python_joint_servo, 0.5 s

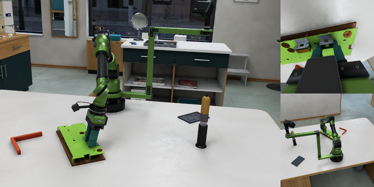R joints -1 43 11 85 -42 58 -113, 516 31 46, 13 -20 -97, 85 53 0, 35. Camera 1586 345 612, -95 -10 -31, -12 99 4
arm.servo_j([-0.024, 0.755, 0.186, 1.477, -0.724, 1.017, -1.964])
arm.gripper.move(0.035)

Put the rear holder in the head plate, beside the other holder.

arm.servo_j([-0.028, 0.755, 0.183, 1.481, -0.728, 1.010, -1.955])
arm.gripper.move(0.050)
